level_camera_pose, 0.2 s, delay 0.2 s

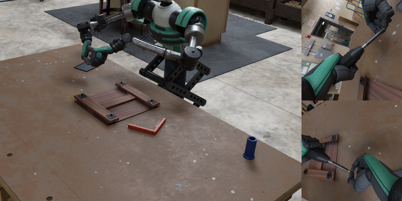R -243 851 2024, 78 49 -38, -62 61 -48, 0, tips 18 40 105, 20 53 107, 7 44 65, -10 42 58, -22 41 52. L -239 816 1856, -30 84 -45, 95 24 -18, 0, tips 36 -65 102, 20 -36 71, 6 -34 71, -9 -29 68, -21 -28 67. Base. Camera 1714, 2 47 88, 100 -5 0
R439713756578549462438561452000t500500500i500500500m500500500r500500500l500500500 L440704714470584455595524482000t500500500i500500500m500500500r500500500l500500500 B500500500

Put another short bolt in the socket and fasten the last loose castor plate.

R440712755578549462438561452000t500502499i500497498l501499501 L440704714470585456595524482000t497494497i501491482m500489485r499489483l498487481
